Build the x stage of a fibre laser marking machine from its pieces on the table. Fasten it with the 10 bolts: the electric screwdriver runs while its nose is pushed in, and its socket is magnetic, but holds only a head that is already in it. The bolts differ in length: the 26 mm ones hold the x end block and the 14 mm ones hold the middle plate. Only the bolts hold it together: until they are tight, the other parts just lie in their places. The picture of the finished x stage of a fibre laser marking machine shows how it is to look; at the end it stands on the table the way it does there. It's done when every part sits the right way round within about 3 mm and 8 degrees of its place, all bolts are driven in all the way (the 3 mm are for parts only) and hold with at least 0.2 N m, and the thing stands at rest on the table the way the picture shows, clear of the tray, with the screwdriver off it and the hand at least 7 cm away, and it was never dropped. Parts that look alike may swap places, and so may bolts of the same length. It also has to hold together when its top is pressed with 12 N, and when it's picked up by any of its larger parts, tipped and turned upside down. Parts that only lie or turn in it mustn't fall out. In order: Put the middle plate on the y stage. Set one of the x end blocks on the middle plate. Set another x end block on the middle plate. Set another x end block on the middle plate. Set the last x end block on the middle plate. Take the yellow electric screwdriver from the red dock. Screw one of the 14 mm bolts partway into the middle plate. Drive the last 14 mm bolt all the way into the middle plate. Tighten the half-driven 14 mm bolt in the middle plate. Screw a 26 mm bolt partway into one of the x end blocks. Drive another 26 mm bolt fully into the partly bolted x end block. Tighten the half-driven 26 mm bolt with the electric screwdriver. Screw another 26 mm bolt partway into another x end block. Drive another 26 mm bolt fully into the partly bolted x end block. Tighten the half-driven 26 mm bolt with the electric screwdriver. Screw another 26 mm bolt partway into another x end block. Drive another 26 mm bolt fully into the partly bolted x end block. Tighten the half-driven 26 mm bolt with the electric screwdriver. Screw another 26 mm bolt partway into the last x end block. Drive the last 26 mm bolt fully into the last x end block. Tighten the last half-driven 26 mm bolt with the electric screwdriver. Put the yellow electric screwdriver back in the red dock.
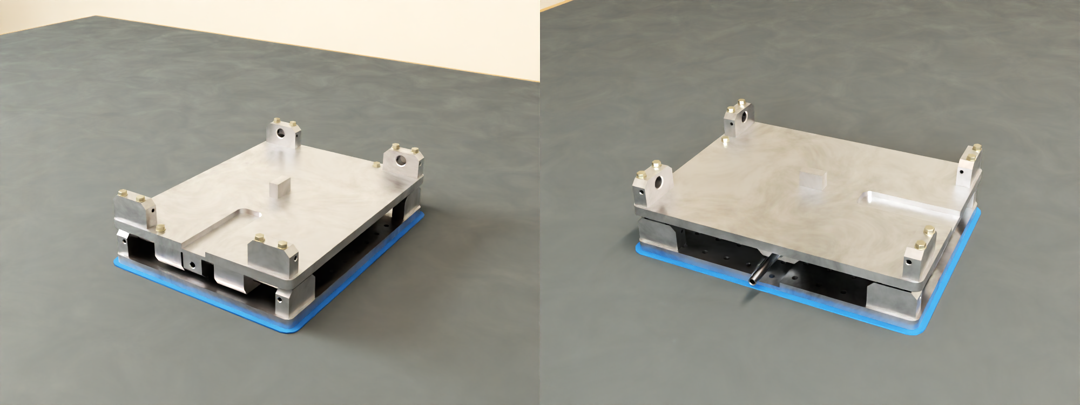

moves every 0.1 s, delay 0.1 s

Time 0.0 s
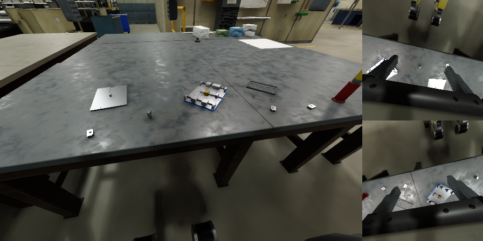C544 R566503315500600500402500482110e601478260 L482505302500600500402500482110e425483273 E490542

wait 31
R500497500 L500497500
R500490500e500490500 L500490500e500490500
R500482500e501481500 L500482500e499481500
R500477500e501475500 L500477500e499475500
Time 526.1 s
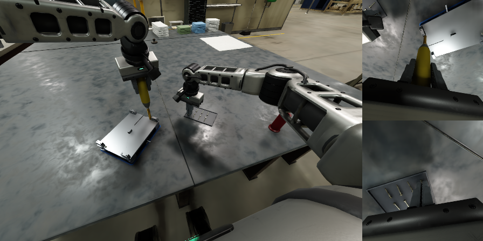C548 R511614367500600500415500553002e565546321 L465568350486595526412500453034e426505281 E482547

hold
hold
hold
hold
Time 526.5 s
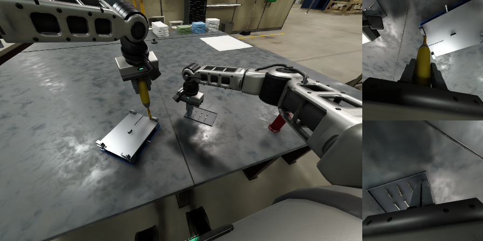C548 R511614367500600500415500553002e565546321 L465568350486595526412500453034e426505281 E482547

hold
hold
hold
hold
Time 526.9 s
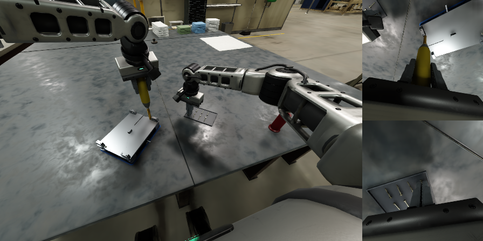C548 R511614367500600500415500553002e565546321 L465568350486595526412500453034e426505281 E482547

hold
hold
hold
hold
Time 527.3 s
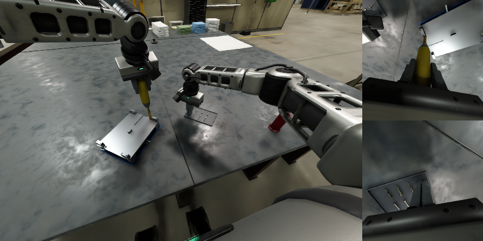C548 R511614367500600500415500553002e565546321 L465568350486595526412500453034e426505281 E482547

hold
R500501500
R499496498499501501500 L500502500
R497487495497503502500 L500499500
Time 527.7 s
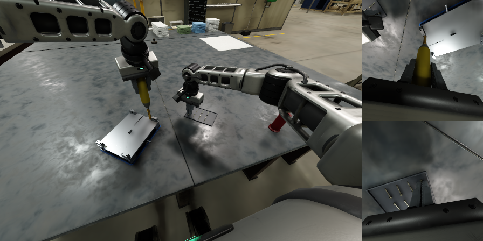C548 R511613366500600500416500554002e565546320 L465567350486595526412500453034e426504281 E482547

R494483489493506505500 L500495500
R490486482488509508500 L500492500
R487488477485511511500 L499484498
R485488474484513514500 L497477496
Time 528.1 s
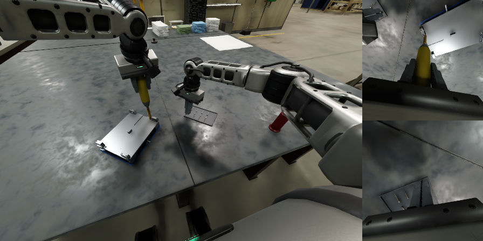C548 R507607359487598485423500564002e568545320 L465564349487596526412500453034e426503280 E482547

R484489472484514515500 L490480490e490485491
R483491472484514516500 L482485482
R482490473485514518500 L475490474
R482489474486514519500 L471494468
